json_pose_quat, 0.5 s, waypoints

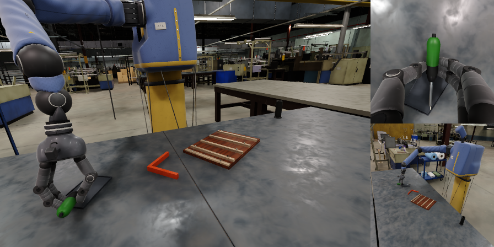R 869 -489 49, 22 -3 -97, -2 -100 2, 23, tips 0 -23 176, 15 22 177, -15 23 177. Base. Camera 1343 -292 374, -91 27 -31, 30 95 -6
{"arm": {"position": [0.869, -0.489, 0.049], "rotation": [0.013, 0.994, -0.010, 0.112], "gripper": 0.023, "thumb": [0.000, -0.023, 0.176], "index": [0.015, 0.022, 0.177], "middle": [-0.015, 0.023, 0.177]}, "base": [0.000, 0.000, 0.000]}

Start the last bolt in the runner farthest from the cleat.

{"arm": {"position": [0.854, -0.491, 0.049], "rotation": [0.019, 0.993, -0.034, 0.111], "gripper": 0.008, "thumb": [0.000, 0.001, 0.166], "index": [0.015, 0.003, 0.170], "middle": [-0.015, 0.004, 0.171]}}
